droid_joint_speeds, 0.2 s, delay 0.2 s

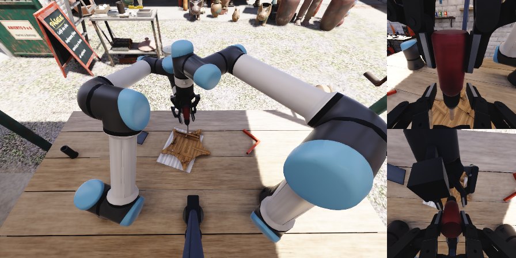R joints 38 10 82 91 90 35, 414 30 328, -2 -1 -100, 5 -100 1, 34. L joints 18 34 71 35 58 10, 416 31 250, -92 -25 -29, -26 97 -2, 57. Camera -87 -1 855, 59 0 -81, -1 -100 0

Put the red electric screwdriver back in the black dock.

[0.00, 0.00, 0.00, 0.00, 0.00, 0.00, 1.00, 0.00, 0.00, 0.00, 0.00, 0.00, -0.01, 0.81]
